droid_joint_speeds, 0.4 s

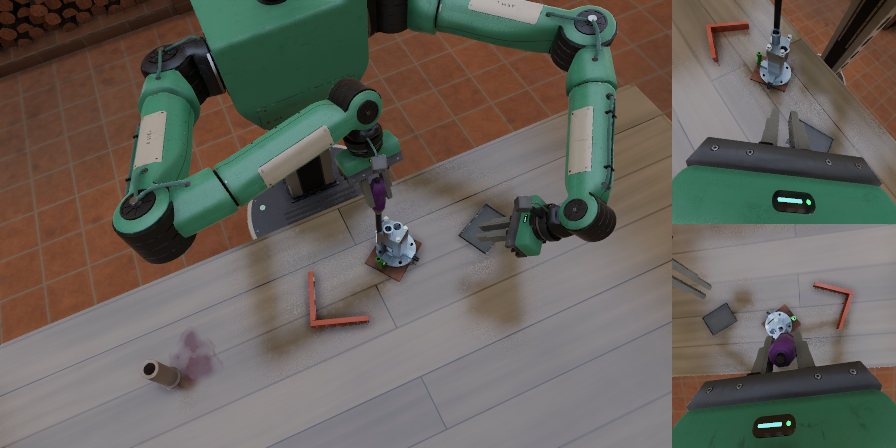R joints 102 16 -84 117 -96 95 -84, 467 32 264, 34 3 -94, 9 -100 0, 28. L joints 92 45 -101 80 138 -90 -102, 584 218 158, -48 -52 -70, -73 69 0, 15. Torso joints 556. Camera 897 -158 1062, -45 10 -88, 39 92 -9

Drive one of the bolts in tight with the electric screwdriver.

[-0.01, 0.00, -0.01, 0.00, -0.01, 0.00, 0.00, 1.00, 0.00, 0.00, 0.00, 0.00, 0.00, 0.00, 0.00, 0.87, 0.000]
